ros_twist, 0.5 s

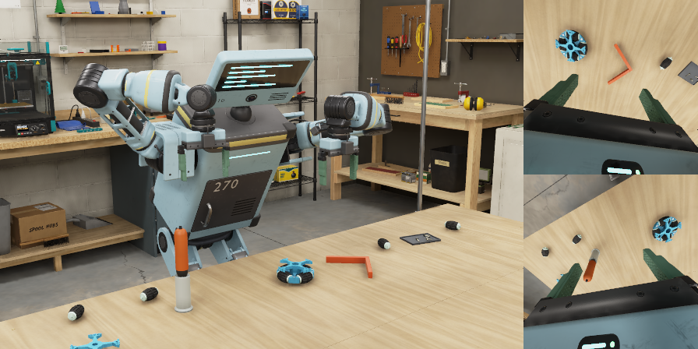R 367 -286 325, 4 -2 -100, 19 98 -1, 110. L 489 97 279, 0 0 -100, 0 100 0, 110. Base. Camera 1825 -1174 707, -78 58 -22, 60 80 -1

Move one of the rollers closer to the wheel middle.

right_twist: {linear: {x: -0.018, y: -0.176, z: -0.012}, angular: {x: 0.02, y: -0.11, z: -0.71}}
right_gripper: {position: 0.110}
left_twist: {linear: {x: 0.000, y: 0.000, z: 0.000}, angular: {x: 0.00, y: 0.00, z: 0.00}}
left_gripper: {position: 0.110}
cmd_vel: {linear: {x: 0.000, y: 0.000}, angular: {z: 0.000}}
